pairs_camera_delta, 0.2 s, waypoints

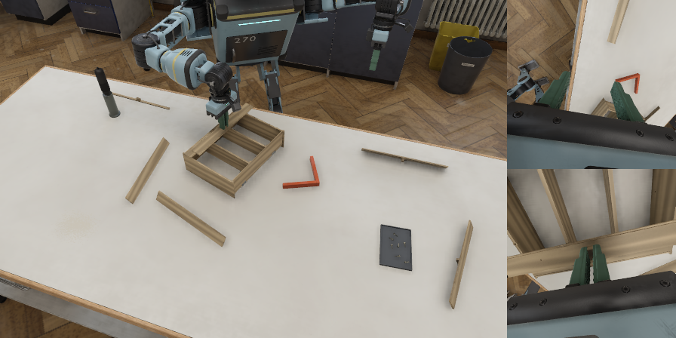R -107 -160 1415, 2 66 75, -60 61 -52, 7. L 426 -375 1392, -6 82 57, -31 53 -79, 64. Base. Camera 1107, -2 -66 -75

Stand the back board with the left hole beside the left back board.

R: position x=+0 y=+0 z=+1 rotation rx=+0.0 ry=+0.0 rz=+0.0 grip=-7 | L: position x=+0 y=+0 z=+0 | base forward=+0 left=+0 turn_left=+0.0
